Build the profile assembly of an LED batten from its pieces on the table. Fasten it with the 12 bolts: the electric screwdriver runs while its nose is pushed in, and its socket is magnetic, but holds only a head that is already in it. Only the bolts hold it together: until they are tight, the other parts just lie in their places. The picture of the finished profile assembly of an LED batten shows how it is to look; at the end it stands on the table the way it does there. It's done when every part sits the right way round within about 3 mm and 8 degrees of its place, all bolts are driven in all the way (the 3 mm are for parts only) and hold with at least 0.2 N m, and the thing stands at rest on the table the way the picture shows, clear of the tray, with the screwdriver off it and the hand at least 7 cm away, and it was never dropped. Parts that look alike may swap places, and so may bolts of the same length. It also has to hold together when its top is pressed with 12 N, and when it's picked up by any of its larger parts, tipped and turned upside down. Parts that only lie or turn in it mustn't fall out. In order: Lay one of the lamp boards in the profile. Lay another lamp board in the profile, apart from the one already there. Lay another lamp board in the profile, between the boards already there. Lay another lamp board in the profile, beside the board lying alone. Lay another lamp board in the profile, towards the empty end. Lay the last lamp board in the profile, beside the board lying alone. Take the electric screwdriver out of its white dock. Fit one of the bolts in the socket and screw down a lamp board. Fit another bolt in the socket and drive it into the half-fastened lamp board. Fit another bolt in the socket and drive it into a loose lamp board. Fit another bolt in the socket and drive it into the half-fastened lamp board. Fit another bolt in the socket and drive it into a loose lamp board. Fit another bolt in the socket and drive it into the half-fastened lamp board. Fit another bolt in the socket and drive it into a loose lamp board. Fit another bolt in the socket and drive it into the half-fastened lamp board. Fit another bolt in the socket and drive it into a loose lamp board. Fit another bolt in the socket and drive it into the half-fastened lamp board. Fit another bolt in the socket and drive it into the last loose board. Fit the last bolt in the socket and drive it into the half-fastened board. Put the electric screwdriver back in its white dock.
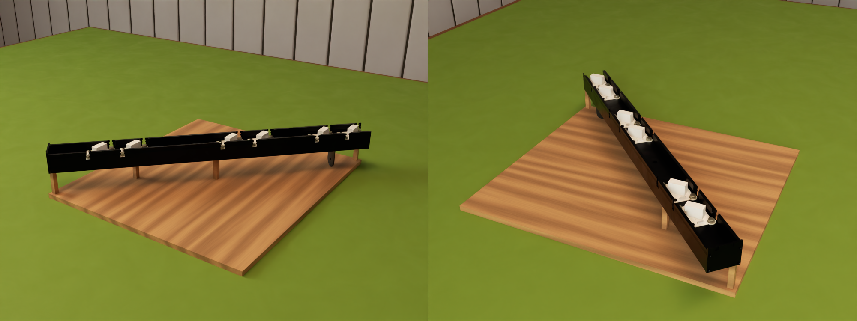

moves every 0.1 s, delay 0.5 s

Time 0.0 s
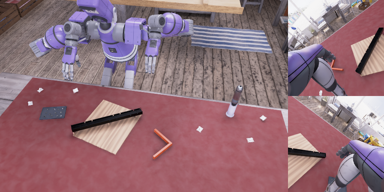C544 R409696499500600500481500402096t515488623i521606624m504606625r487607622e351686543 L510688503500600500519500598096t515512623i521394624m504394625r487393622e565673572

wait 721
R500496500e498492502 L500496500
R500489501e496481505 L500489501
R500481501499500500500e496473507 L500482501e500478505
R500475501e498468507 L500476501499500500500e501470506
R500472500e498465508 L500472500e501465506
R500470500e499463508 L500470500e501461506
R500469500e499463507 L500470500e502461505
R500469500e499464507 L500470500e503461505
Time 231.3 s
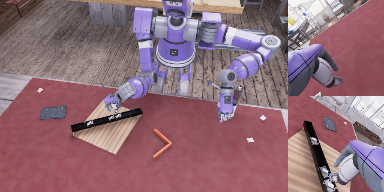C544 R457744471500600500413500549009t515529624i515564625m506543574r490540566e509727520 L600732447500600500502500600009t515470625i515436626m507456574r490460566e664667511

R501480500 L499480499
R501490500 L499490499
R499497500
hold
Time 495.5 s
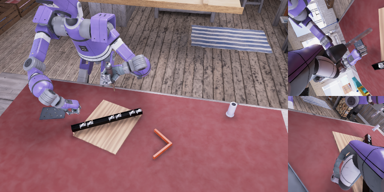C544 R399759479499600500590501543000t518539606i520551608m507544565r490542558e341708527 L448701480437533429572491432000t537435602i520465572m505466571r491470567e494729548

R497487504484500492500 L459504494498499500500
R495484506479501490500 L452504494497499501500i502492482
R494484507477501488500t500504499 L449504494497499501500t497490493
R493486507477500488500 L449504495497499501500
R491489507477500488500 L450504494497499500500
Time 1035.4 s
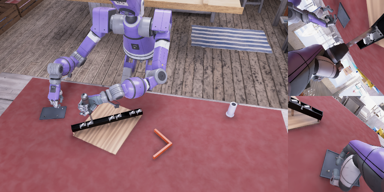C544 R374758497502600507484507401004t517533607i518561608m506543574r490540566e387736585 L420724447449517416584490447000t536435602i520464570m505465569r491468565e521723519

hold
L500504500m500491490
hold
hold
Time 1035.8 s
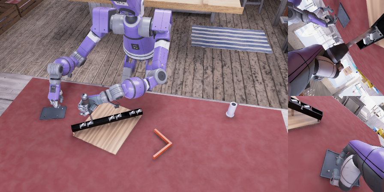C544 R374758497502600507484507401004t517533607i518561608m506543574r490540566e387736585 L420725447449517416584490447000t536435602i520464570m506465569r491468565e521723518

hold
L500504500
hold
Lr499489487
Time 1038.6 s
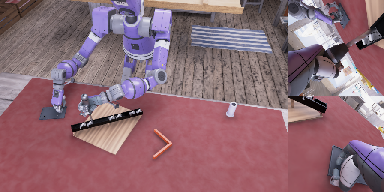C544 R376768497502600507482507402004t517533607i518561608m506543574r490540566e391740587 L420725447449517416584490447000t536435602i519464570m505465569r491469564e521723519

R500500500
R500500500
hold
Li502492486
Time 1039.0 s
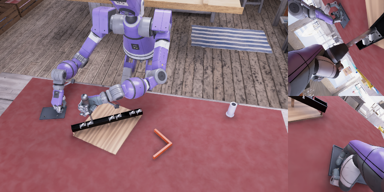C544 R376769497502600507482507402004t517533606i518561608m506543574r490540566e391740587 L420725447449517416584490447000t536435602i519464570m505465569r491469564e521723519

hold
hold
hold
Rt500505500i500495500
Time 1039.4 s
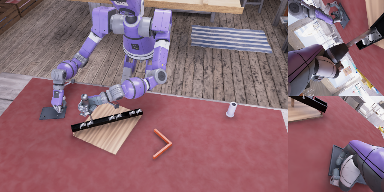C544 R376769497502600507482507402004t517533606i518561608m506543574r490540566e391740587 L420725447449517416584490447000t536435602i519464570m505465569r491468565e521723519

hold
Ri500495500
Ri500495500
Ri500495500
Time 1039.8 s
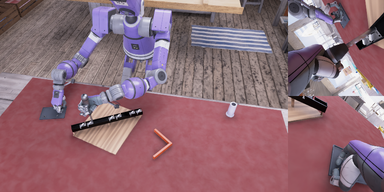C544 R376768497502600507482507402004t517533606i518561608m506543574r490540566e391740587 L420725447449517416584490447000t536435602i520464570m505465569r491468565e521723519

Rt500501500i501495500
Rt500503500
Rt500504500
Rt500501499i500498499 Lm501491490
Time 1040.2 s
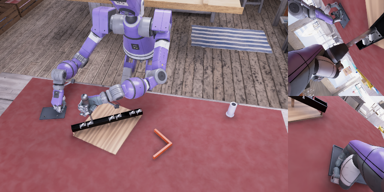C544 R376769497502600507482507402000t517538606i519556608m506543574r490540566e391740587 L420725447449517416584490447000t536435602i520464570m505465569r491468565e521723519

Rt501503497i501496497m500500498r500500498
R500500500i501495497m500500497r500500497
R500498500t501504498m500500497r500500497
R500495500t500504498m500500497r500500497 Lt498494497
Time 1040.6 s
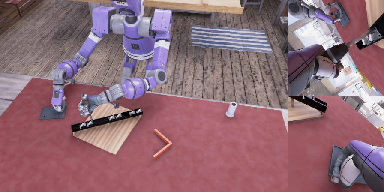C544 R376768497502600507482507402000t517539607i519552608m506543574r490540566e391740587 L420725447449517416584490447000t536435602i520464570m505465569r491468565e521723519

R500492500m500500497r500500497
R498489500m500500497r500500497 Lm500491490
R496485501m500500497r500500497
R495483501m500500497r500501498
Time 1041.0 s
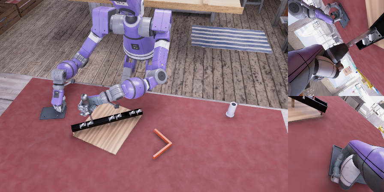C544 R376768497502600507482507402000t518539606i520551608m506543572r490540564e391740587 L420725447449517416584490447000t536435602i520464570m506465569r491468565e521723519

R495483500r500501498
R497488499m500501498r500501499
R499495500r500501499
Lr500489488
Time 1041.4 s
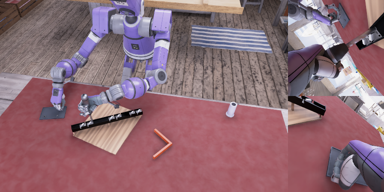C544 R375764497502600507482507402000t518539606i520551608m506543568r490540560e390739587 L420725447449517416584490447000t536435602i520464570m506465569r491468565e521723519

hold
hold
L500505500
L500504500
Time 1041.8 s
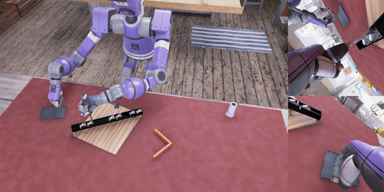C544 R374758497502600507482507402000t518539606i520551608m506544565r490541558e388737585 L420725447449517416584490447000t536435602i520464570m506465569r491468565e521723519

Lt497494496
L500504500
Li502492486
R500499499500499500500 L500503500t498494496
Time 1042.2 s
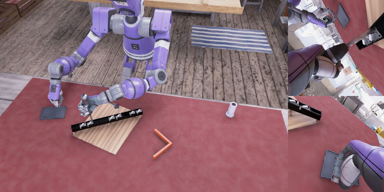C544 R374758497502600507482507402000t518539606i520551608m506544565r490542557e387736585 L420725447449517416584490447000t536435602i520464570m506465569r491468565e521723519

R503496499500496501500 L501499501
R507491500500490503500 L502497500500500502500
R511484502499482505500 L507499497503500507500r499489488
R514480503499477506500 L512500493506499511500
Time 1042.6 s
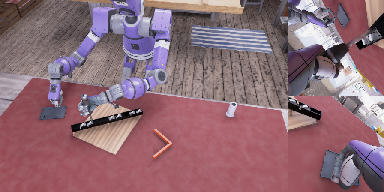C544 R374758497502600507482507402000t518539606i520551608m506544565r490542557e387736585 L420725447449517416584490447000t536435602i520464570m506465569r491468565e521723519

R518480503498474507500 L513501491508499512500
R521484502497473507500 L513502491509500512500m500492489
R523488503497473507500 L513503490509500512500r499489487
R526492503496473506500 L513504490509500512500
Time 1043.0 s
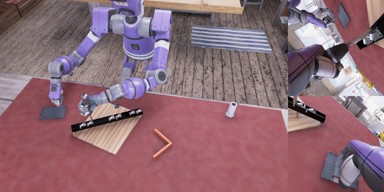C544 R376755497498600506492506400000t518539606i520551608m506544565r490542557e386736585 L421725446448517416584492447000t536435602i520464570m506465569r491468565e522723519

R527496503496473505500 L513505490509500511500
R528500503495474505500 L511504492508500510500
R529502503493474505500e503505504 L507500495
R528503504492475506500 L502494498500500500500t498495497
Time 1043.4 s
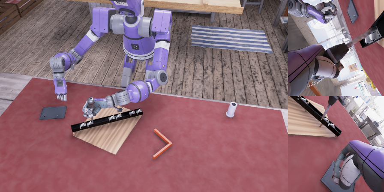C544 R383747498485599499531504405000t518539606i520551608m506544565r490542557e382732586 L426726443446518418584514448000t536434602i520464570m506465569r491468565e523727521

R527503505490475507500 L498486501497500495500
R526503505488476507500 L496479503495500492500
R525504505486477507500 L498474502495501493500
R523504504483479506500 L499471506496502493500e514483487
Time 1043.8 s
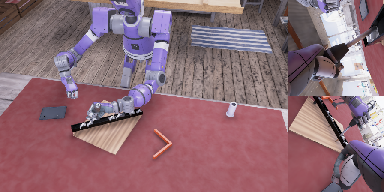C544 R395746499479596484566502425000t518539606i520551608m506544565r490542557e381731587 L431728439443518420580534451000t536435602i520464570m505465569r491468565e520730524

R521503504481480505500 L498468518496503492500
R519503504480481505500t501504498e508509524 L497470531494503491500
R518504504478482504500 L495482542494504491500
R517504504478484503500 L494494548495504492500
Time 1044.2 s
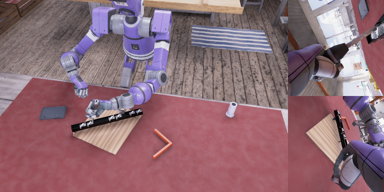C544 R407747500479590461589501454000t518539606i520551608m506544565r490542557e382733591 L431721439444517419582525449000t536435602i520464570m505465569r491468565e522727522

R515504504477485502500 L494498550495503492500r498489487
R515504503476484500500 L494499549495503493500
R513504502477485499500e515512514 L496504543498503496500
R511504501480487499500 L499512534502503499500
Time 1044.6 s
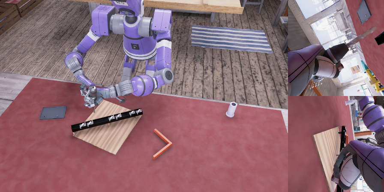C544 R417747500488572432599500483000t518539606i520551608m506544565r490542557e384736600 L430708449443517420582510444000t536435602i520464570m505465569r491468565e531721517

R509503501485491499500 L501520519507502503500
R505501500491495499500 L503525505510501507500
L504528498512500509500r499489487
R500501500499499500500 L504526495512500509500
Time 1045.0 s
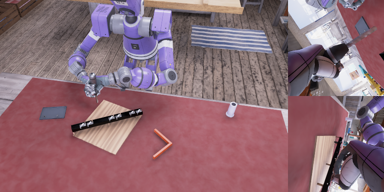C544 R424748501506544410600499507000t518539606i520551608m506544565r490542557e388739611 L427708471441516421580497440000t536435602i520464570m505465569r490469565e537724519

L504519495509501506500m500491490
L503513496506500504500t498495498
L502506498503500502500
hold
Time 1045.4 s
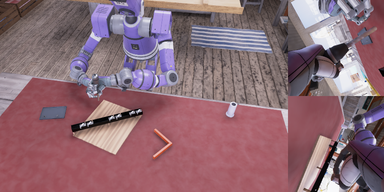C544 R428748501518526405598500518000t518539606i520551608m506544565r490542557e395744613 L428718478438520424578509438000t536435602i520464570m505465569r490469565e539731525

Lr500489488
hold
Lt498495496
hold
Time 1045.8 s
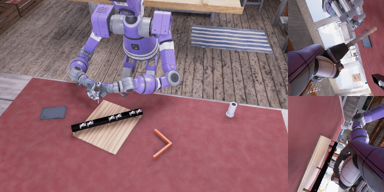C544 R428748501518526405598500519000t518539606i520551608m506544565r490542557e395744613 L429726476436523427577523440000t536435602i520464570m505465569r491469564e543733527

hold
Lt498495497
hold
hold
hold
hold
Lr499489487
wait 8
Lt498495498
hold
hold
Lr498489488
hold
hold
L500499500
L498496502499500498500
L496492504497501496500t498494496
L494486508494501494500r499489487
L492482511492501493500m500492489
L490480512491501492500
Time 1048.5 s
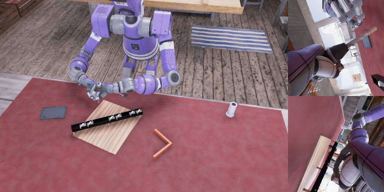C544 R428749501518526405598500519000t518539606i520551608m506544565r490542557e395744613 L429726476436522427576523440000t536435603i520464570m505465569r490468565e543733527

L489479512490502491500
L490481512491502492500r500489488
L489484512495502494500
L488493512502503497500
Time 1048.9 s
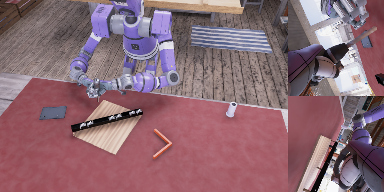C544 R428749501518526405598500519000t518539606i520551608m506544565r490542557e395744613 L427721478436521426577514438000t536435602i520464570m505465569r490468565e541733526

L488501512507504500500
L491505509507503500500
L495504505505502500500
L498501502503501500500
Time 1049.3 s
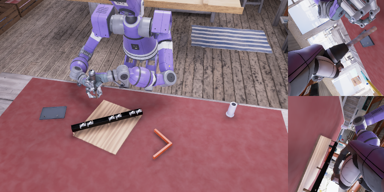C544 R428749501518526405598500519000t518539606i520551608m506544565r490542557e395744613 L422713484436517425576496435000t536435602i520464570m505465569r491468565e536730523

hold
hold
hold
Lm500491490
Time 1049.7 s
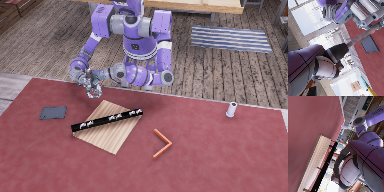C544 R428749501518526405598500519000t518539606i520551608m506544565r490542557e395744613 L418714488433523429573500431000t536435602i520464570m505465569r491468565e532729522

hold
hold
Lt497495496r499489487
hold
hold
hold
Lt498495498
hold
hold
Lt498495497
Rt500504498
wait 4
L498501499501501498500i501493486r498489488
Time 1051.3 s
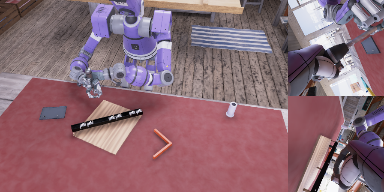C544 R428749501518526405598500519000t518539606i520551608m506544565r490542557e395744613 L417714488433523430572501431000t536435602i520464570m505465569r491468565e532729522

L497502496501503496500
L496502495501504495500
L497503495501504494500
L497503498500503496500
L497502500r499489488
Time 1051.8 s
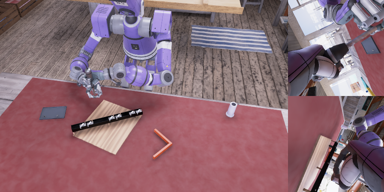C544 R428748501518526405598500519000t518539606i520551608m506544565r490542557e395744613 L417714488433524430572501431000t536435602i520464570m505465569r491468565e532729522

L498502500
L499501500
L499501500t498495498r500489487
L498501501
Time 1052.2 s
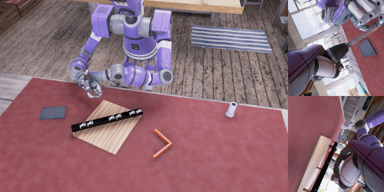C544 R428749501518526405598500519000t518539606i520551608m506544565r490542557e395744613 L415716486431528434568496427000t536435602i520464570m505465569r490468565e531724519

R501499500
L499500500t498495497m501492489
L499501500
L498501501i502493486
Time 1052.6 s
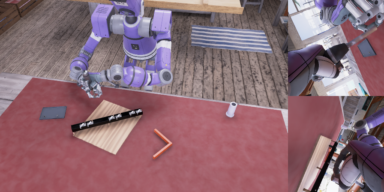C544 R428749501518526405598500519000t518539606i520551608m506544565r490542557e395744613 L415717486430528434568496427000t536435602i520464570m505465569r490468565e530724519

L499501500
L500500499
L502500499
Lt498495496
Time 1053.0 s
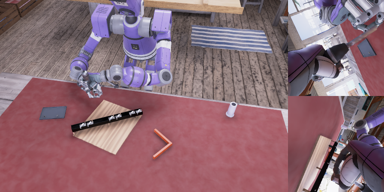C544 R428748501518526405598500519000t518539606i520551608m506544565r490542557e395744613 L414717486430528434568496427000t536435603i520464570m506465569r491468565e529724519

L502500502m500491490
L501499503
L499499502
L498499501
